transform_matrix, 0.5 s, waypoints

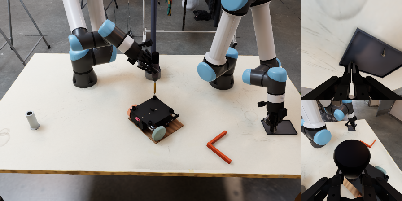R 332 9 282, 14 77 -63, 98 -18 0, 33. L 466 593 30, 28 14 -95, -45 89 0, 2. Camera 1334 13 937, -76 -2 -65, -2 100 0
right matrix: 0.108 0.985 0.138 0.332 0.619 -0.175 0.766 0.009 0.778 0.003 -0.628 0.282; gripper: 0.033
left matrix: -0.846 -0.453 0.281 0.466 -0.430 0.892 0.140 0.593 -0.314 -0.002 -0.949 0.030; gripper: 0.002

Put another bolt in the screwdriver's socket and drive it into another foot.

right matrix: 0.107 0.984 0.140 0.332 0.620 -0.176 0.765 0.009 0.778 0.005 -0.629 0.269; gripper: 0.023
left gripper: 0.000
